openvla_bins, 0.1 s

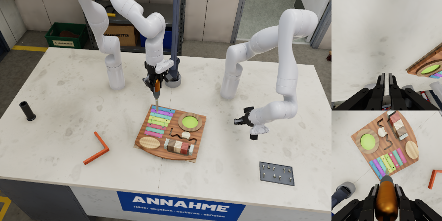R -44 -114 1220, 1 66 75, -73 52 -44, 34. L 358 58 1293, -27 19 94, -95 9 -29, 8. Camera 1103, 0 -66 -75

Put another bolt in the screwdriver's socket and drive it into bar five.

119 137 131 128 128 128 0 140 139 121 116 135 132 27
